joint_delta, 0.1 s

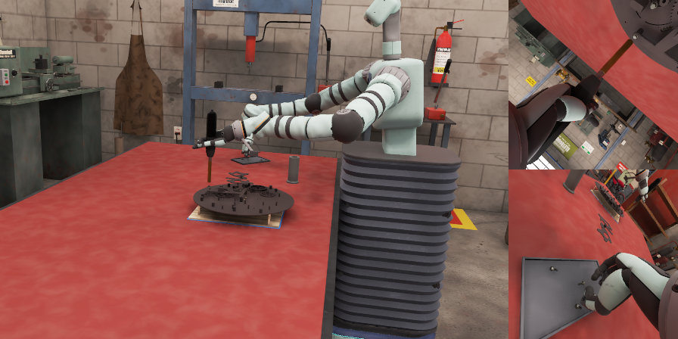R joints 58 32 -34 40 116 -90 -59, 590 -218 20, 0 0 -100, 6 100 0, 7, tips 15 26 91, 15 53 92, 5 37 62. L joints 35 67 -37 99 11 -53 0, 621 438 195, 64 76 -16, -72 65 23, 0, tips 15 -58 96, 17 -62 106, 4 -32 101. Torso joints 241. Base. Camera 215 1853 501, 16 -96 -25, -98 -17 5

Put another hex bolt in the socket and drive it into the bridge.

R503497500491502495493500t500500500i500500500m500500499 L501502500501505500499500t504479483i500508498m501505497
